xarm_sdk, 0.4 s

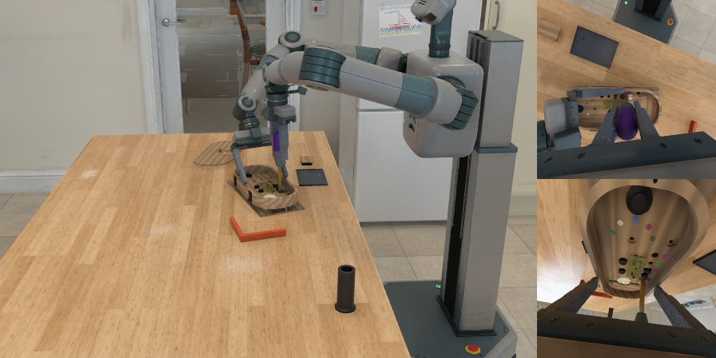R 594 42 828, -24 67 -70, -94 -34 0, 128. L 546 51 906, -4 -2 -100, -49 87 0, 34. Base. Camera 646 1947 1562, -3 -93 -36, -100 4 -1
right.set_servo_cartesian([594.0, 42.5, 828.3, -180.0, 45.3, -70.2])
right.set_gripper_position(847)
left.set_servo_cartesian([545.9, 50.8, 906.1, 179.9, -2.8, -150.4])
left.set_gripper_position(229)
base.move(0.0, 0.0, 0.0)

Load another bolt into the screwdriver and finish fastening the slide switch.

right.set_servo_cartesian([594.2, 42.5, 828.2, -180.0, 45.3, -70.3])
left.set_servo_cartesian([545.4, 51.3, 902.3, 180.0, -3.0, -150.4])
left.set_gripper_position(162)
base.move(-0.1, 0.0, 0.0)
